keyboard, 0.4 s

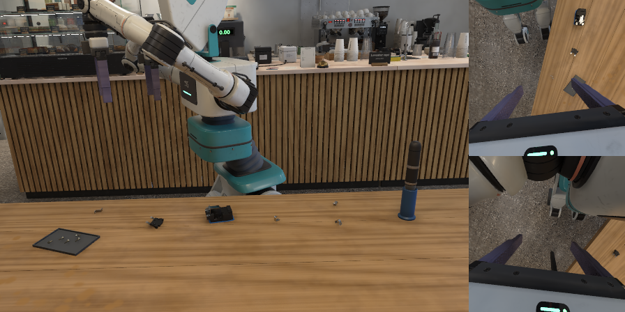R -326 251 1504, 0 100 0, 38 0 -92, 128. L -396 187 1151, 0 100 0, 38 0 -93, 128. Base. Camera 552, -1 33 95, 100 4 0

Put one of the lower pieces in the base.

R> a3 s9 q2 L> d8 s11 q2 B -1 0 3.0
